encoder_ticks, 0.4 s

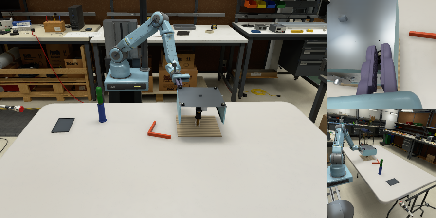R joints -72 47 -26 112 -142 58 -22, 533 403 216, 97 12 -19, 12 -99 0, 6. Torso joints 513. Base. Camera 1883 246 811, -87 4 -49, 4 100 1
1226,2582,1747,3325,436,2707,1794,6,513,0,0,2048

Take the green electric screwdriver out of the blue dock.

1226,2582,1747,3323,437,2706,1793,21,513,0,0,2048
